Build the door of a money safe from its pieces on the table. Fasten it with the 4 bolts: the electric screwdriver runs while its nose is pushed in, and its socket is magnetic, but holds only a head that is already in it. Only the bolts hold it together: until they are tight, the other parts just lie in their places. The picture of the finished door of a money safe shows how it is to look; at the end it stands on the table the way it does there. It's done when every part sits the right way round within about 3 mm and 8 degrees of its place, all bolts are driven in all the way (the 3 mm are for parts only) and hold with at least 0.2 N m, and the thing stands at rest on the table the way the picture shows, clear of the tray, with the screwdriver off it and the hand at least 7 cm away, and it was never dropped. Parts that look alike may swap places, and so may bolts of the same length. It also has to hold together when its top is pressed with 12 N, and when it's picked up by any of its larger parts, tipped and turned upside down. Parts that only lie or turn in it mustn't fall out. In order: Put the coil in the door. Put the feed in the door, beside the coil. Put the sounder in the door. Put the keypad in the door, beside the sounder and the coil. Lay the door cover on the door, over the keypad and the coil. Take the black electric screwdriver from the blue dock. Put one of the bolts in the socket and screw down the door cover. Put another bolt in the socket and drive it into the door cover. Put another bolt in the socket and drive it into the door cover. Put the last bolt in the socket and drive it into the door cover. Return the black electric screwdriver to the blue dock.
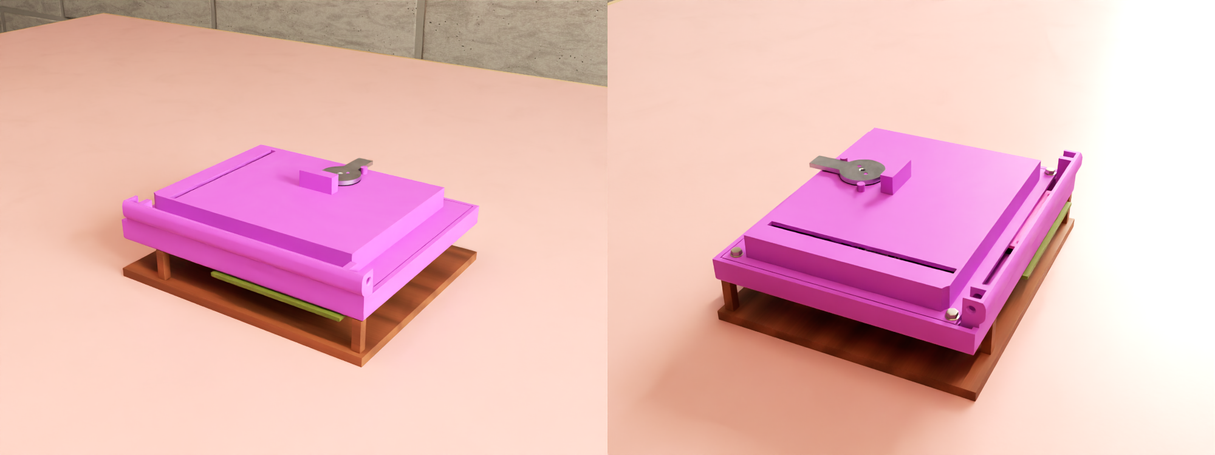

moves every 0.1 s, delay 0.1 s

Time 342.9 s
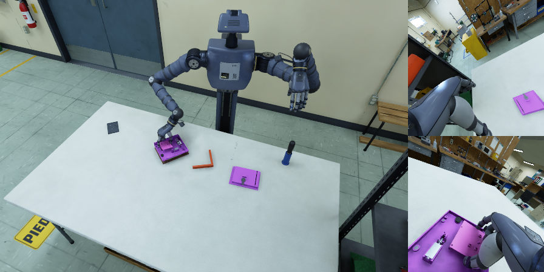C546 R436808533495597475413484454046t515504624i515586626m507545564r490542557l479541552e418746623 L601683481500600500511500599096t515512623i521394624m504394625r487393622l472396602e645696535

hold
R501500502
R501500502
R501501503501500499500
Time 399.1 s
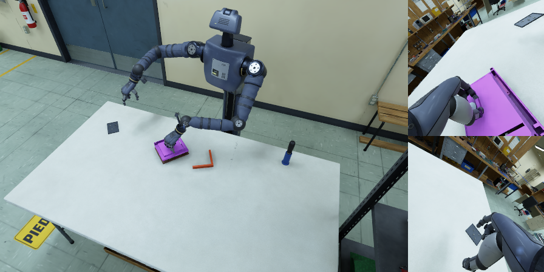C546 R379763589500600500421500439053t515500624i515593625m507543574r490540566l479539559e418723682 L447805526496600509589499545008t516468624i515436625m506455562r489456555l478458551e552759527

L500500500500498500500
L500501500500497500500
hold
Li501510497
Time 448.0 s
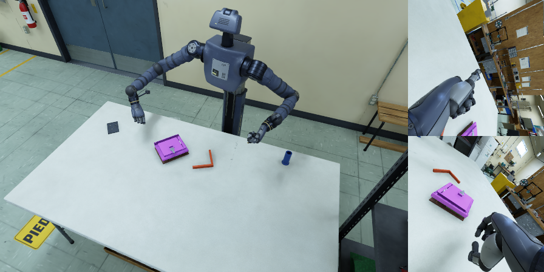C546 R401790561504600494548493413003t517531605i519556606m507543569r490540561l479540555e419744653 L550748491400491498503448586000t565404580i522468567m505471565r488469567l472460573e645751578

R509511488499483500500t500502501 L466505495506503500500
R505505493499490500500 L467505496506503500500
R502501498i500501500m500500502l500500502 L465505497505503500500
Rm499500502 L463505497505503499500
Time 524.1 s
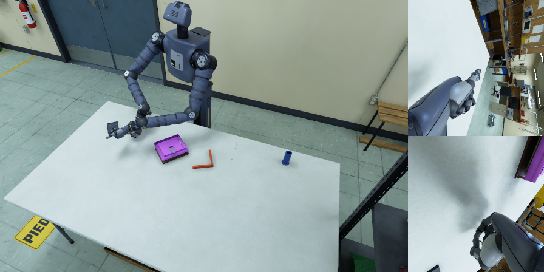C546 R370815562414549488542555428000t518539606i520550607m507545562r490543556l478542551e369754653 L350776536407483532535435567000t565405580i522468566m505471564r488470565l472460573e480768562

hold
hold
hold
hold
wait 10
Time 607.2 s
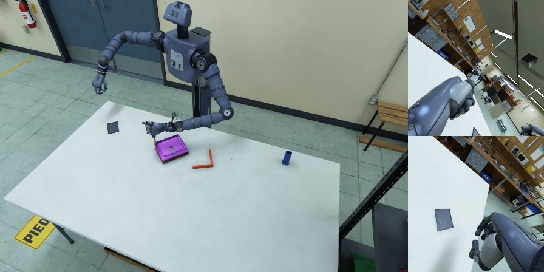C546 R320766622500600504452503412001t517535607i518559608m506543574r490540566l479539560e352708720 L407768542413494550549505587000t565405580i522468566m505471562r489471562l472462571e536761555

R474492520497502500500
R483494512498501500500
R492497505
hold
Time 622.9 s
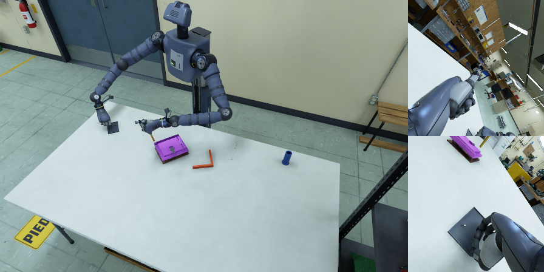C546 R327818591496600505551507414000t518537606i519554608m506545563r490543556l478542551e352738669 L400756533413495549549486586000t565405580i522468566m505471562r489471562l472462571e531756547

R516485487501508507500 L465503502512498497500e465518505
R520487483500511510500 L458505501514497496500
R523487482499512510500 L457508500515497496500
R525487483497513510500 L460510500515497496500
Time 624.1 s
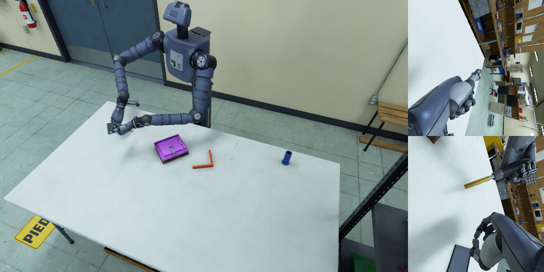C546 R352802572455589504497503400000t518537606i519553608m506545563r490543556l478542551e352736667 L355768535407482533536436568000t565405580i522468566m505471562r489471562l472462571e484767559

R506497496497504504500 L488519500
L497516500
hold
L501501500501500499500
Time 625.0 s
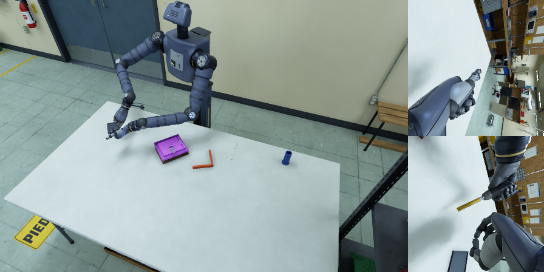C546 R355801570450587504492499400000t518537606i519553608m506545563r490543556l478542551e353738666 L350775535406482531534432565000t565405580i522468566m505471562r489471562l472462571e480767560

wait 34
R503501501500496501500
R506502502500490501500
R508503502499486500500
R509504503499485500500
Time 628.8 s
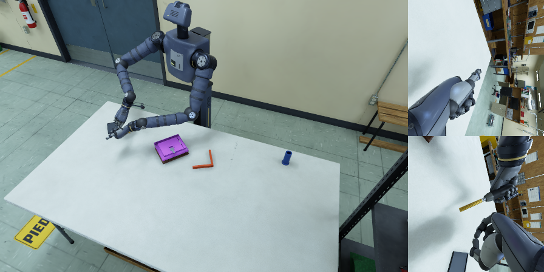C546 R356802570449586499501499400000t518537606i519553608m506545563r490543556l478542551e352737669 L350775535406482531534432565000t565405580i522468566m505471562r489471562l472462571e480767560

R509504503499484501500
R508504502499484501500
R509504502499485500500
R509503502499485500500
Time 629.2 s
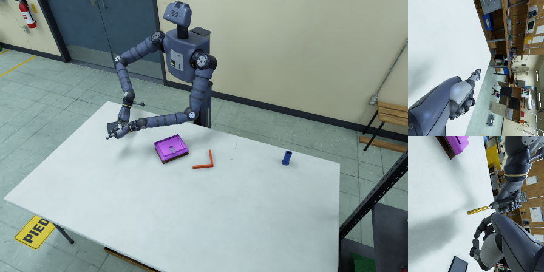C546 R360804571450586487522498403000t518537606i519553608m506545563r490543556l478542551e351736672 L350775535406482531534432565000t565405580i522468566m505471562r489471562l472462571e480767560

R509503502499485500500
R508503501499485500500
R507504501499485500500e495487498
R506504500499486501500
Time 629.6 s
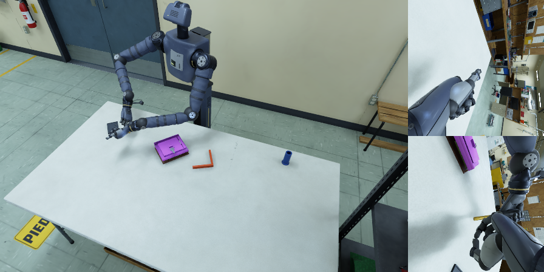C546 R364805571455585473546497411000t518537606i519553608m506545563r490543556l478542551e349731673 L350775535406482531534432565000t565405580i522468566m505471562r489471562l472462571e480767560

R506504500500486501500
R507504499500487500500
R505504498499487500500
R505504498499488500500
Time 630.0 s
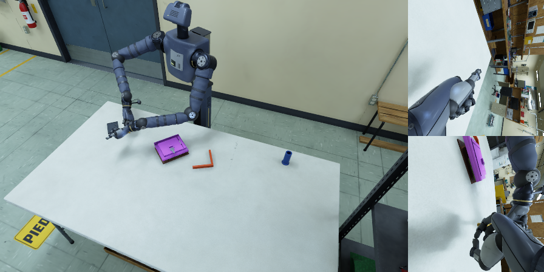C546 R366807570459584465562497421000t517537606i519553608m506545563r490543556l478542551e348727671 L350775535406482531534432565000t565405580i522468566m505471562r489471562l472462571e480767560

R504503498500488500500
R505503499500488500500
R504503498500489500500
R505504498500489500500
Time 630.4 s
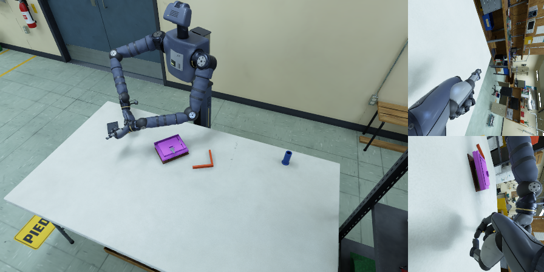C546 R369809569467584456577497436000t517537606i519553608m506545563r490543556l478542551e347718663 L350775535406482531534432565000t565405580i522468566m505471562r489471562l472462571e480767560

R504504497499489501500
R504504497499489501500
R503503497500489500500
R504503497500489500500
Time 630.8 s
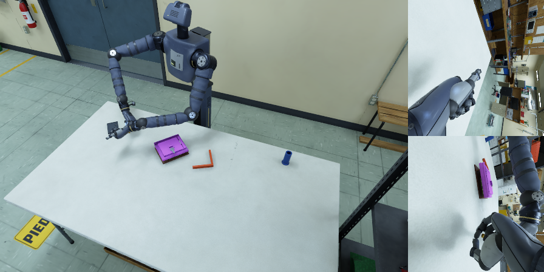C546 R371810568473583451585497448000t517537606i519553608m506545563r490543556l478542551e348715657 L350775535406482531534432565000t565405580i522468566m505471562r489471562l472462571e480767560

R504503497500488500500
R504504497500488501500
R504504496499488500500e506502488
R504504497499488499500
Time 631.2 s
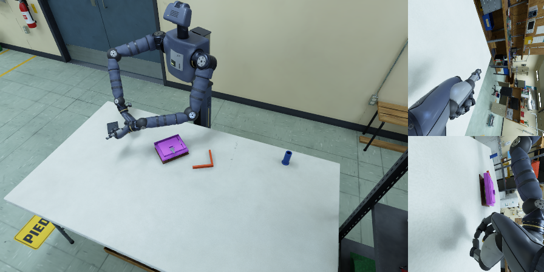C546 R373812566483583446594497466000t517537606i519553608m506545563r490543556l478542551e351712648 L350775535406482531534432565000t565405580i522468566m505471562r489471562l472462571e480767560

R503502497499490498500e504507494
R501500497499492497500
R500499497499493496500
R500498497498494495500e503510499
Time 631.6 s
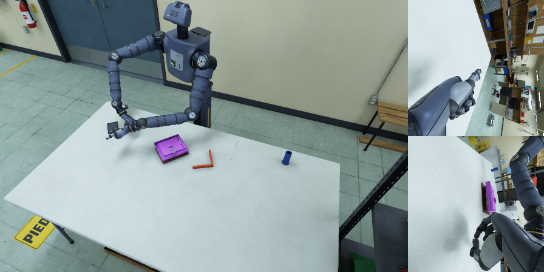C546 R374813564493582444598494479000t517537606i519553608m506545563r490543556l478542551e352714646 L350775535406482531534432565000t565405580i522468566m505471562r489471562l472462571e480767560

R500498497498495494500t501504498
R498498497498495494500 L500499500500500500500
R499498497498494494500e504513498
R499498497499494495500
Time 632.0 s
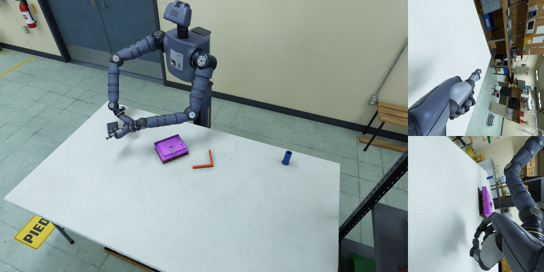C546 R374812563506580441598484489000t518537606i519553608m506545563r490543556l478542551e354720644 L350775535407482531534432565000t565405580i522468566m505471562r489471562l472462571e480767560

R500499499499496496500
L500499501
hold
R500499500
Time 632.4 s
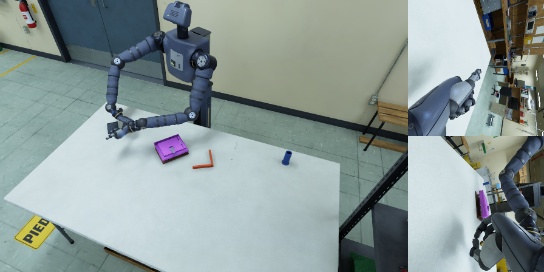C546 R374812562513579440598479494000t518537606i519553608m506545563r490543556l478542551e355722643 L350775535407482531534432565000t565405580i522468566m505471562r489471562l472462571e480767560

hold
hold
hold
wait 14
R499499499501500500500e500502502
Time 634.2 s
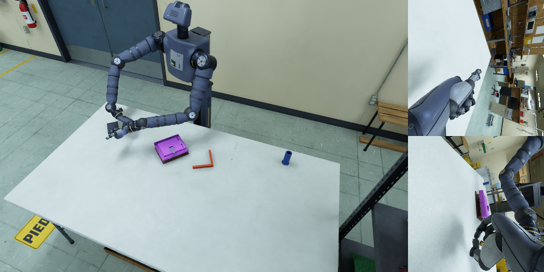C546 R374812562513579440598479494000t518537606i519553608m506545563r490543556l478542551e355722643 L350775535407482531534432565000t565405580i522468566m505471562r489471562l472462571e480767560

R499499497
R500498496
R501497496e500502501
R501497498500500501500
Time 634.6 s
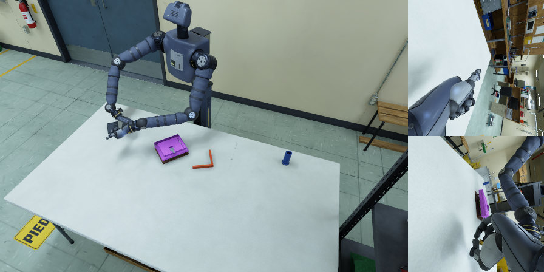C546 R374811561513580441598479494000t518537606i519553608m506545563r490543556l478542551e356723643 L350775535407482531534432565000t565405580i522468566m505471562r489471562l472462571e480767560

Re499502504
R500498501
R499498501
hold
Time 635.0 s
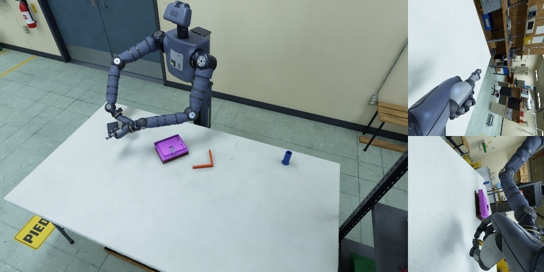C546 R374810561512580441598480493000t518537606i519553608m506545563r490543556l478542551e355723645 L350775535407482531534432565000t565405580i522468566m505471562r489471562l472462571e480767560

R499499500
R499500499
hold
R501500499
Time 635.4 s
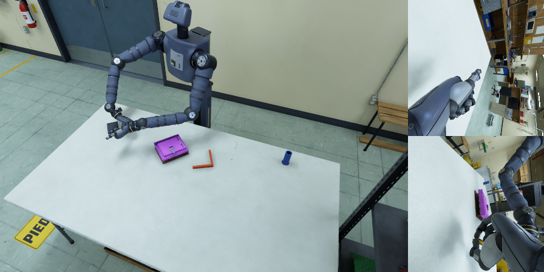C546 R373810560512580441598480494000t518537606i519553608m506545563r490543556l478542551e355723645 L350775535407482531534432565000t565405580i522468566m505471562r489471562l472462571e480767560

R501500498
hold
R502499499
R502498500
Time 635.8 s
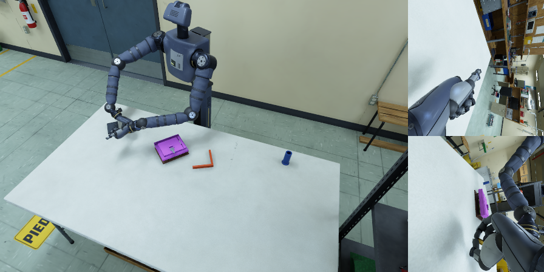C546 R374810560512580441598480494000t518537606i519553608m506545563r490543556l478542551e356723644 L350775535407482531534432565000t565405580i522468566m505471562r489471562l472462571e480767560

R501497501
R500497501
R499498501
hold
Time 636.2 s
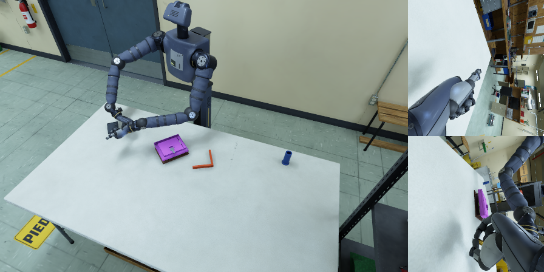C546 R374810560512580441598480493000t518537606i519553608m506545563r490543556l478542551e355723644 L350775535407482531534432565000t565405580i522468566m505471562r489471562l472462571e480766560

R498499500
R499500500
R501501499501501501500
R502500499502506506500
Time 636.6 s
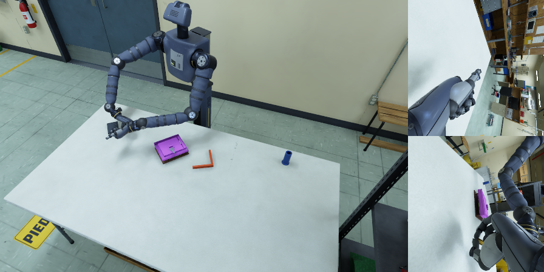C546 R373810560512580441598480494000t518537606i519553608m506545563r490543556l478542551e355723644 L350775535407482531534432565000t565405580i522468566m505471562r489471562l472462571e480767560

R503499499502510511500 Lr500499495
R502499499503512513500
R502499500503512512500
R502499500503512512500
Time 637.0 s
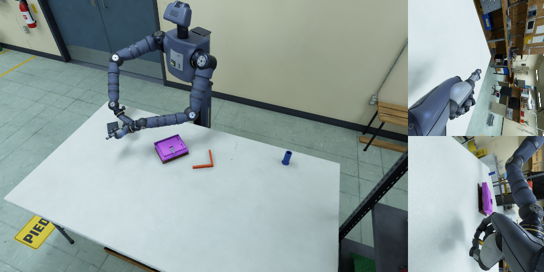C546 R373810560491583444598496478000t518537606i519553608m506545563r490543556l478542551e352715646 L350775535407482531534432565000t565405580i522468566m505471562r489471562l472462571e480766560

R502499499503512513500
R502499499503512513500
R502499499504513513500t500505498i501496498
R502500499504513513500
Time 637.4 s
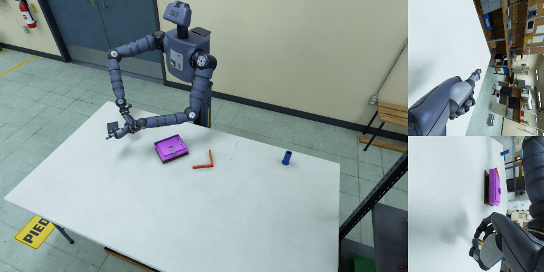C546 R373810560469581451592513463000t518537606i519553607m506545563r490543556l478542551e353708643 L350775535407482531534432565000t565405580i522468566m505471562r489471562l472462571e480766560

R501500499503512513500
R501500499503512513500e518486475
R501500499503512513500 Le500502500
R501500499504512513500e520495477
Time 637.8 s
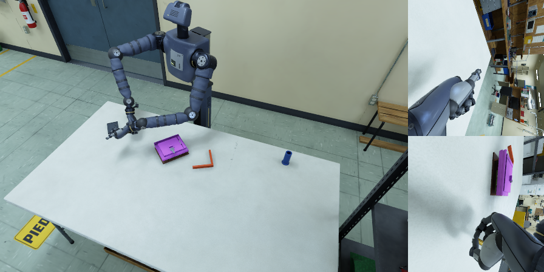C546 R373810560443574465577534446000t518537606i520553608m506545563r490543556l478542551e362700629 L350775535407482531534432565000t565405580i522468566m505471562r489471562l472462571e480766559

R501500499504512513500 Le500504502
R501499499503512513500e518503482
R501500498503513513500e515510485 Le499496501
R502502499504513512500e515515486
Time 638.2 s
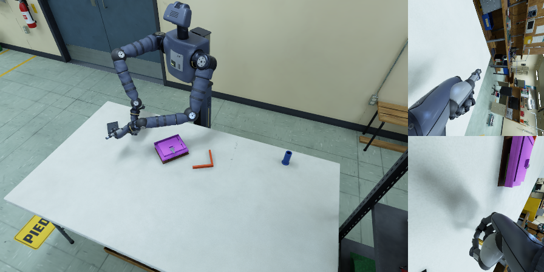C546 R372810560425563480558550436000t518538606i520553608m506545563r490543556l478542551e369702622 L350775535407482531534432565000t565405580i522468566m505471562r489471562l472462571e480768559

R501499498503511512500e514513488 Le500495501
R502501500502506507500
hold
R501501500
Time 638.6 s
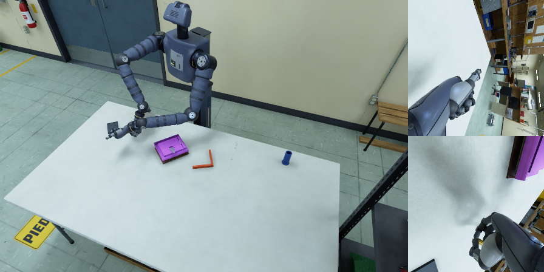C546 R372809560415553493543559432000t519538606i520553608m506545563r490543556l478542551e372705619 L350775535407482531534432565000t565405580i522468566m505471562r489472562l472462571e480766559

hold
hold
hold
hold
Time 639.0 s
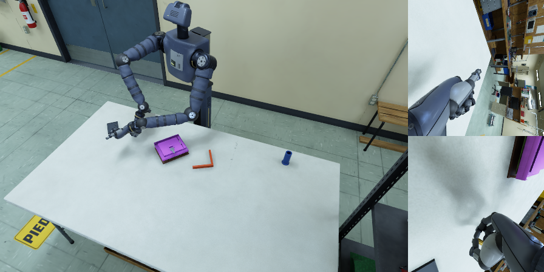C546 R372810560415553493543559432000t519538606i520553608m506545563r490543556l478542551e373705618 L350775535407483531534432565000t565405580i522468566m505471562r489472562l472462571e481766559

hold
R500500501e497504503
R500501503t499505497 Le499502503
R500503504e494508506
R501504504e494510506
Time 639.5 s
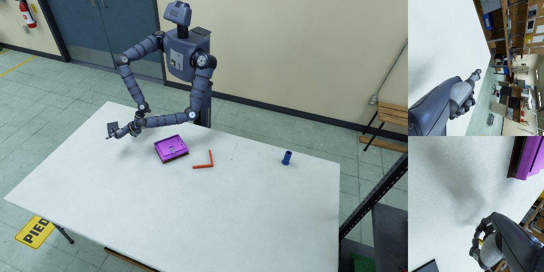C546 R372810561415553493543559431000t518538606i520553608m506545563r490543556l478542551e371707620 L350776536407482531534432565000t565405580i522468566m505471562r489472562l472462571e481766559

R500503504e494509506
R501503504
R501503504e495509506
R502503504
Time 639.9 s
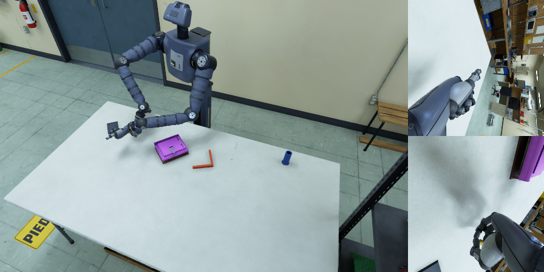C546 R372811562415553493543559431000t518539605i520552607m506545563r490543556l478542551e369711623 L350775535407482531534432565000t565405580i522468566m505471562r489471562l472462571e480767559

Rt501504498
hold
hold
hold
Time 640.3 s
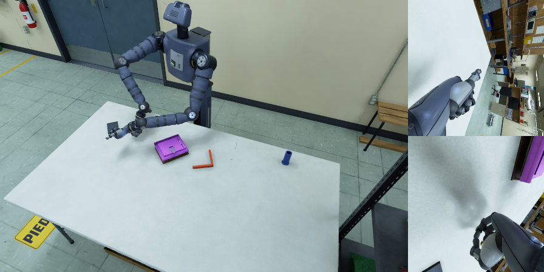C546 R372812563415553493543559431000t518539605i520552607m506545563r490543556l478542551e368712623 L350775535407482531534432565000t565405580i522468566m505471562r489471562l472462571e480767559

R500500500
R500499500e498503502
R500498499
R499497498e497503504
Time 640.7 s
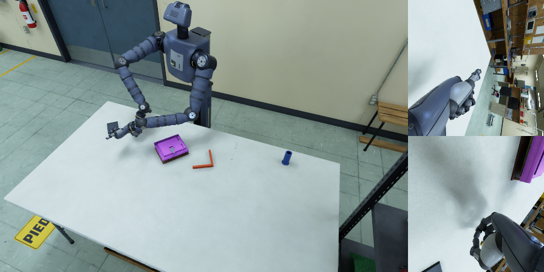C546 R372812563416553493543559431000t518539605i520552607m506545563r490543556l478542551e368712624 L350775535407482531534432565000t565405580i522468566m505471562r489471562l472462571e480767559

hold
hold
hold
hold
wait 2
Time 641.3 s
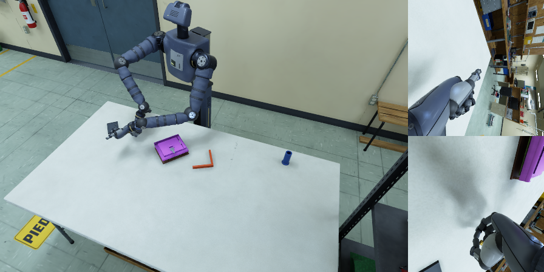C546 R372811562415553493543559432000t518539605i520552607m506545563r490543556l478542551e367713625 L350775535407482531534432565000t565405580i522468566m505471562r489471562l472462571e480766559

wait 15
R500499500499500500500
R500497499e497503504
R500497499
R499498498e496505504
R499499497
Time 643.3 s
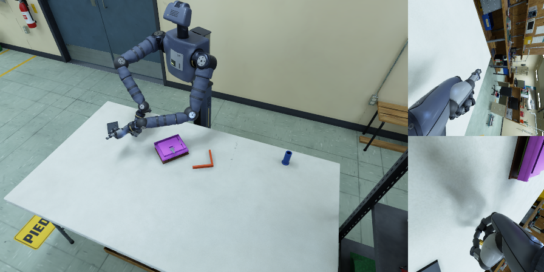C546 R372811562415553493543558431000t518539605i520552607m506545563r490543556l478542551e366714626 L350775535407482531534432565000t565405580i522468566m505471562r489471562l472462571e480766559

R500499498e497507505
R502498499
R502499501e498507505
R502498500
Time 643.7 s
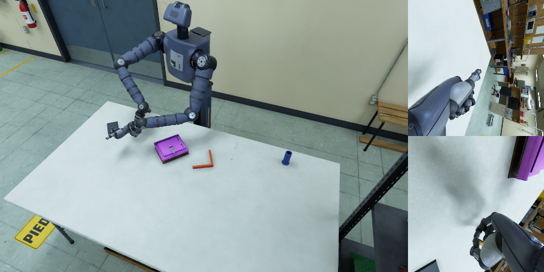C546 R372810561416553493543559431000t518539606i520552607m506545563r490543556l478542551e365716627 L350775535407482531534432565000t565405580i522468566m505471562r489472562l472462571e480767559

R501498500e496507506
R500498500
R498499501e496506506
R498499500t501504498
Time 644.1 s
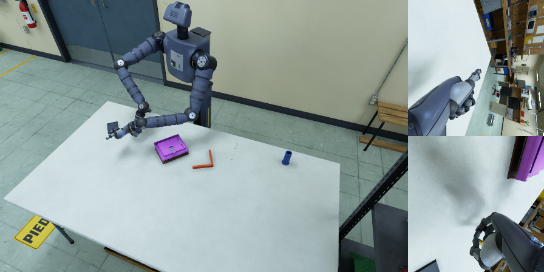C546 R372810561416553493543559431000t518539606i520552607m506545563r490543556l478542551e364719629 L350775535407482531534432565000t565405580i522468566m505471562r489472562l472462571e480767559

R499500500e498508506
R499501499
R499501498e499509505
R501501498
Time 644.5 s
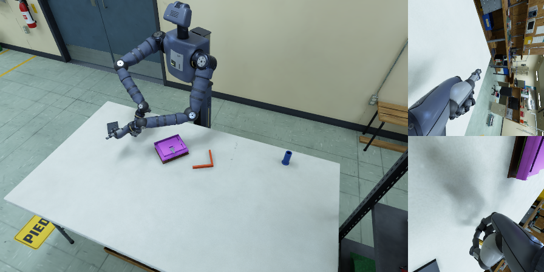C546 R371810561416553493543558431000t519539606i520552607m506545563r490543556l478542551e363722632 L350775535407482531534432565000t565405580i522468566m505471562r489472562l472462571e480767560

R501499498e500508504
R502498499
R502498500e499507505
R502497500
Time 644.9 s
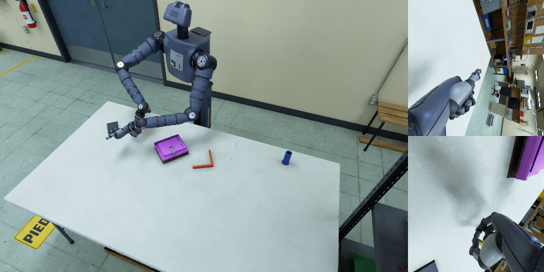C546 R372810560416553493543559431000t519539606i520552607m506545563r490543556l478542551e363725633 L350775535407482531535432565000t565405580i522468566m505471562r489472562l472462571e480767559

R501497500t499504498
R500497500i500497499
R500499499m500500501r500500501l500499501
R499500499499497497500r500499501
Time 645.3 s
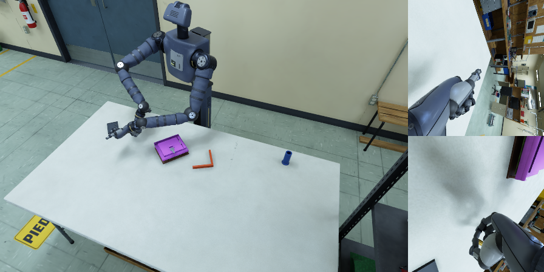C546 R372809560415553493543559431000t519539606i520552607m506545563r490543556l478542551e363726634 L350775535407482531534432565000t565405580i522468566m505471562r489472562l472462571e480767559

R499499500498493492500m500500502r500499502
R499498501497489489500i500498499l501500501
R498498501497488488500
R498498501497488487500t499505497i500496498r500500499
